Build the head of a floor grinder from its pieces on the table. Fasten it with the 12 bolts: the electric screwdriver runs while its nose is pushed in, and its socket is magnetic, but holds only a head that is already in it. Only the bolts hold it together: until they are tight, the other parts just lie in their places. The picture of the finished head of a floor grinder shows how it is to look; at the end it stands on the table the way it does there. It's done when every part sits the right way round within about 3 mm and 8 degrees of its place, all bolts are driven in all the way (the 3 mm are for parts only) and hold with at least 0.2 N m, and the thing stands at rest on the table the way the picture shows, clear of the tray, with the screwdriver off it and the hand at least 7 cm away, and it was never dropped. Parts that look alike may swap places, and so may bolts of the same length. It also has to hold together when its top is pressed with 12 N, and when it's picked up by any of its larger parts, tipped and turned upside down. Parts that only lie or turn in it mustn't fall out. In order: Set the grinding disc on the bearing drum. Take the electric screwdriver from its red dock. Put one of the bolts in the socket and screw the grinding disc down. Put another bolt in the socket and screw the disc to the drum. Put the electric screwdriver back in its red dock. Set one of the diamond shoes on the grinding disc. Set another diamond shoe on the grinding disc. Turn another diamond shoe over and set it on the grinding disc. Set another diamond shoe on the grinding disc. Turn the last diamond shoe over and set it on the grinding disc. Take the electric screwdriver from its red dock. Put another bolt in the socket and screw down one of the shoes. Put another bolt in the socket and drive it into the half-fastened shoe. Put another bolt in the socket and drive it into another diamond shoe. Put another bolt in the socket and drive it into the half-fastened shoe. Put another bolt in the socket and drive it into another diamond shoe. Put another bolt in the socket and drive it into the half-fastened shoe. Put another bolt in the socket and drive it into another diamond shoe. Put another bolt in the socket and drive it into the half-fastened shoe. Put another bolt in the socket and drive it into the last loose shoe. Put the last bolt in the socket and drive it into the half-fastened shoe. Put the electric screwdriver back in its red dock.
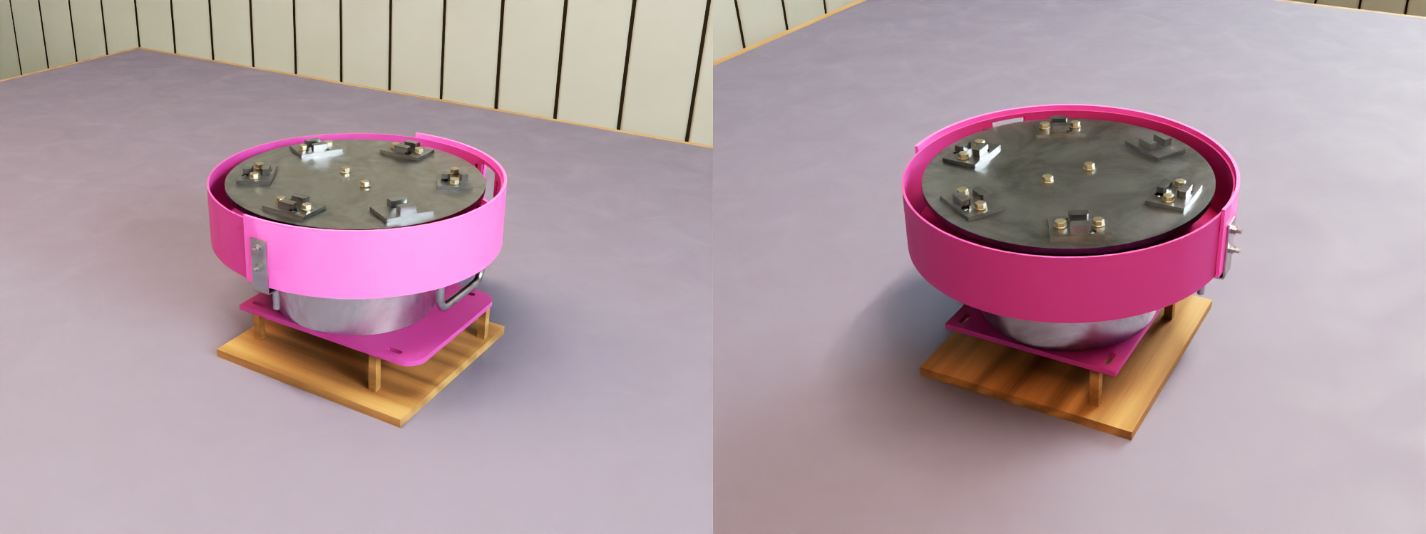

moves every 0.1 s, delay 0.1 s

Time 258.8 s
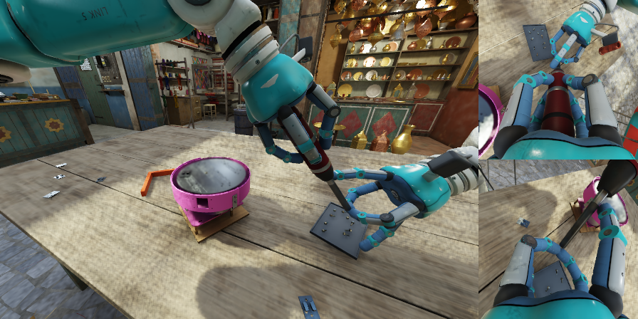C525 R549550302416554501512517598000t500495611i575500622m500505610r425500622e628519238 L527521303562579500578438490023t500518623i518500622m500482622r482500622e422486305 E507525

L500498499478472500500i467495476m498535474r535495474
L500498499479473500500i467495476m497535475r535495474
L500498500480474500500i467495476m498535474r535495474
L500498500484480500500i467495476m498535474r535495474
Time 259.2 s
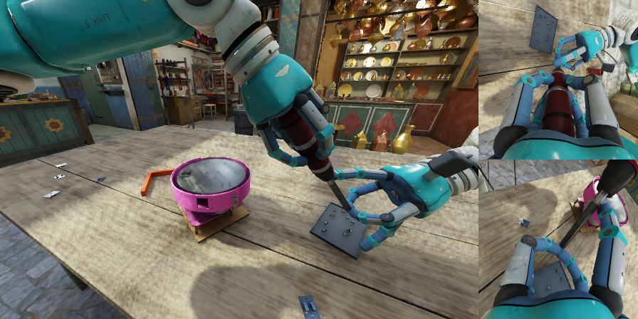C525 R549550302416554501512517598000t500495610i575500622m500505610r425500622e628519238 L527520303562579500571444542023t500518623i518500622m500482622r482500622e423490304 E507525

L500498499495494500500i467495476m498535475r535495474
L500498499503503500500i467495476m498535474r535495474
L500498499499498500500i467495476m498535474r535495474
L499498499495493500500i467495476m498535474r535495474
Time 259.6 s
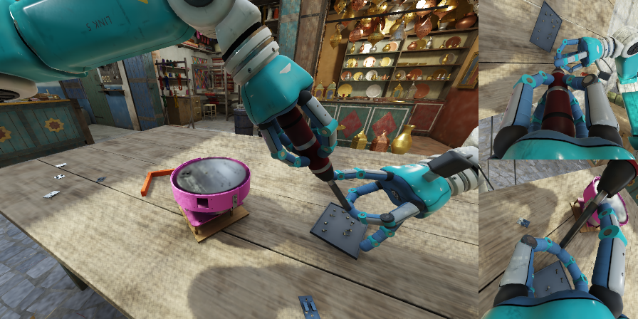C525 R549550302416554501512517598000t500495610i575500622m500505610r425500622e628519238 L527521303562579499567448553023t500518623i518500622m500482622r482500622e423491304 E507525

L500498499498497500500i467495476m498535474r535495474
L500497499503503500500i467495476m498535474r535495474
Li467495476m498535474r535495474
L500498499501501500500i467495476m498535474r535495474
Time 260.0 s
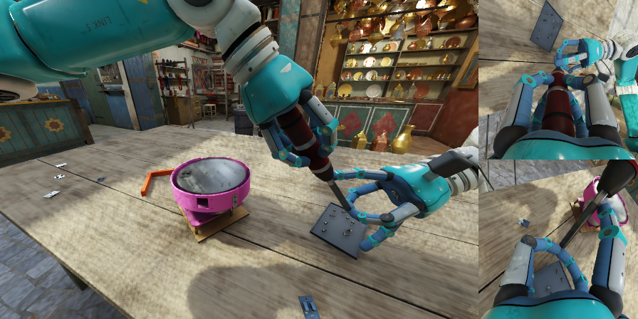C525 R549550302416554501512517598000t500495610i575500622m500505610r425500622e628519238 L527521303562579500566449555023t500518623i518500622m500482622r482500622e423491304 E507525

Li467495476m498535474r535495474
Li467495476m498535474r535495474
Li467495476m498535474r535495474
Li467495476m498535474r535495474
Li467495476m498535474r535495474
Li467495476m498535474r535495474
Li467495476m498535474r535495474
Li467495476m498535474r535495474
Li467495476m498535474r535495474
Li467495476m498535474r535495474
Li467495476m498535474r535495474
L499497500i467495476m498535474r535495474
L499497500499499500500i467495476m498535474r535495474
L499497500494493500500i467495476m498535474r535495474
L500497500488485501500i467495476m498535474r535495474
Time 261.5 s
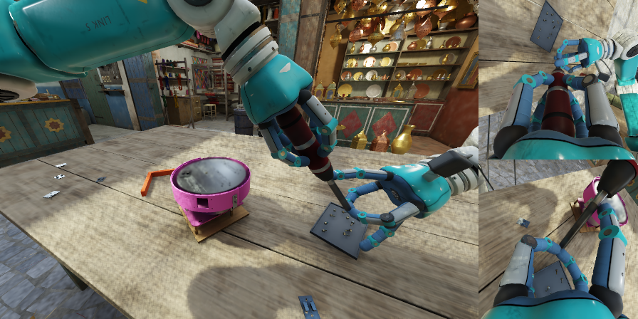C525 R549550302416554501512517598000t500495610i575500622m500505610r425500622e628519238 L527520303562579499566449556023t500518623i518500622m500482622r482500622e423491304 E507525

L500497499483478501500i467495476m498535474r535495474
L500498499482476500500i467495475m498535474r535495474
L500498499492488500500i467495475m498535474r535495474
L500498499503503500500i467495475m498535474r535495474
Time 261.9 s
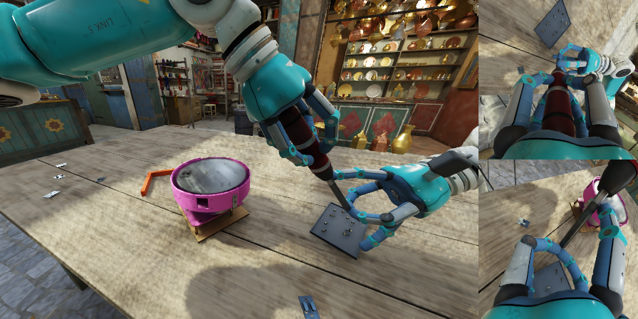C525 R549550302416554501512517598000t500495610i575500622m500505610r425500622e628519238 L527520303562579499545466582023t500518623i518500622m500482622r482500622e423493303 E507525

L501498499504504500500i467495476m498535475r535495475
L500498499500499500500i467495476m498535474r535495474
L500498499499497500500i467495476m498535475r535495475
Li467495475m498535474r535495474
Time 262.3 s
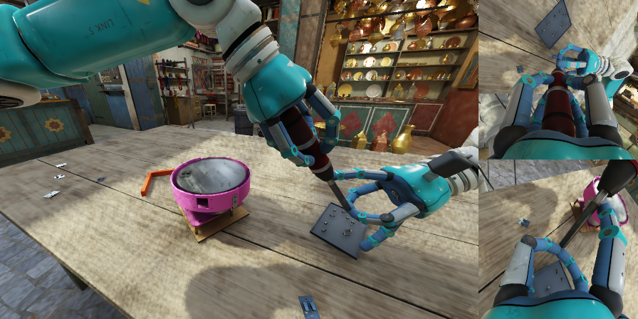C525 R549550302416554501512517598000t500495610i575500622m500505610r425500622e628519238 L527520303562579499546465581023t500518623i518500622m500482622r482500622e423493303 E507525

Li467495476m498534475r535495475
L500498499500500500500i467495476m498535475r535495475
Li467495475m498535474r535495474
Li467495476m498535474r535495475
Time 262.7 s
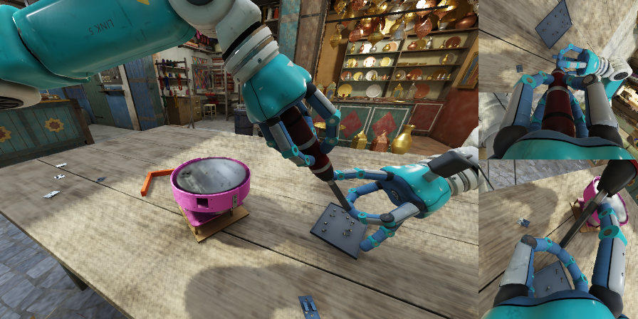C525 R549550302416554501512517598000t500495610i575500622m500505610r425500622e628519238 L527520303562579499545465582023t500518623i518500622m500482622r482500622e424493303 E507525

Li467495476m498535474r535495475
Li467495475m498535474r535495474
Li467495475m498535474r535495474
Li467495475m498535474r534495474
Li467495475m498535474r534495474
Li467495476m498535475r534495475
Li467495476m498535475r534495475
Li467495476m498535474r534495475
L500498500500499500500i467495476m498535474r534495475
L500498499497495500500i467495476m498535474r534495475
L500499499492489500500i467495476m498535475r534495475
L500499500486482500500i467495476m498535475r534495475
L500499500481476500500i467495476m498535475r534495475
